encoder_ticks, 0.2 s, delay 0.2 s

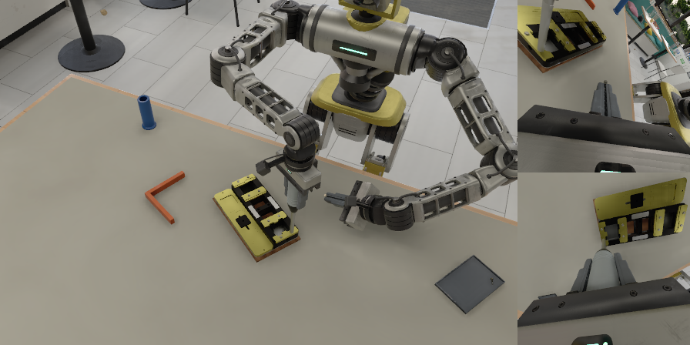R joints 94 8 -91 72 -86 91 -86, 489 10 942, 0 0 -100, -50 -87 0, 38. L joints 52 48 -71 95 -53 63 -54, 381 70 854, -28 -84 -47, -89 4 45, 2. Torso joints 372. Base. Camera 1163 249 1799, -61 -30 -74, -45 89 0
3116,2134,1012,2868,1067,3081,1075,38,2644,2591,1239,3123,1448,2768,1438,2,372,0,0,2048

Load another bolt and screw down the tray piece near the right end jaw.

3105,2135,1007,2870,1061,3069,1075,28,2528,2456,1343,2997,1554,2822,1014,0,375,0,0,2048
